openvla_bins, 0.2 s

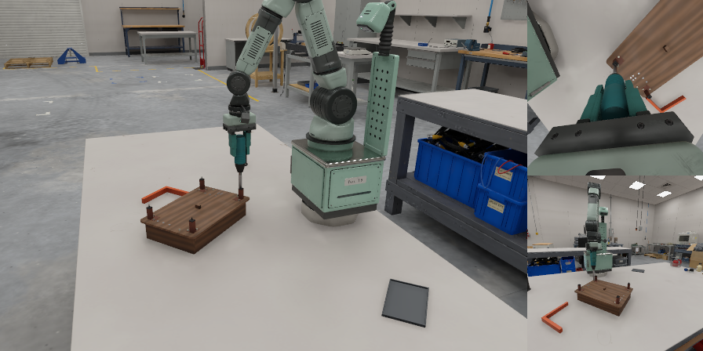R -77 -79 1348, -1 93 38, -90 15 -40, 36. Camera 659, 1 -93 -37

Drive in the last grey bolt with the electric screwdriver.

127 128 128 128 128 128 1
